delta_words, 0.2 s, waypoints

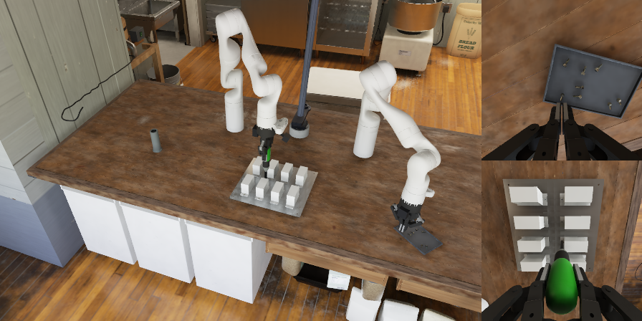R 74 997 1293, 0 100 1, -38 1 -92, 34. L 574 1145 1023, 0 100 0, 68 0 -73, 2. Camera 1190, -2 62 78, 100 3 0

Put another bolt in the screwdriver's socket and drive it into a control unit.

R down 6 tipaway 0 close 10 L down 6 near 1 ccw 1 open 4
